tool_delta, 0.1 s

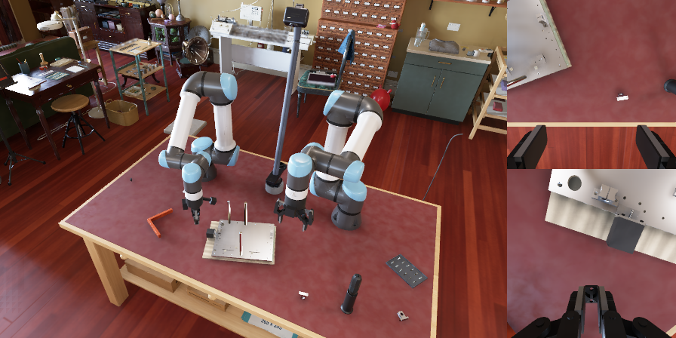R -242 1140 1101, -1 100 1, 22 2 -97, 12. L 162 938 888, -1 100 -1, 91 0 -42, 85. Camera 1252, 1 61 79, 100 -2 0

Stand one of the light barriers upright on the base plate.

R537538503499500511495 L500500500500500500500
